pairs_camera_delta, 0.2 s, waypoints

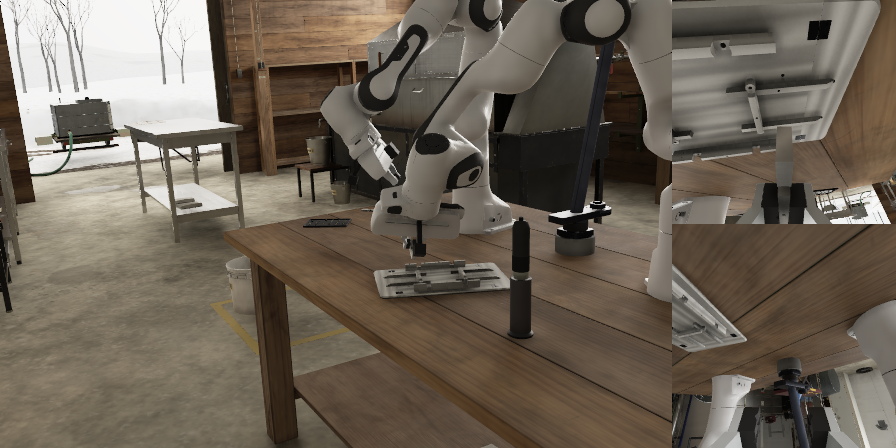R 158 -124 1733, 64 76 12, 21 -32 92, 31. L 176 45 1504, -8 75 66, -100 -6 -5, 6. Camera 523, -6 -97 -24

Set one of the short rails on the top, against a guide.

R: position x=-3 y=+0 z=+48 rotation rx=+9.9 ry=+11.7 rz=+4.2 | L: position x=-8 y=+26 z=+9 rotation rx=-7.1 ry=+1.6 rz=-6.7 grip=-6
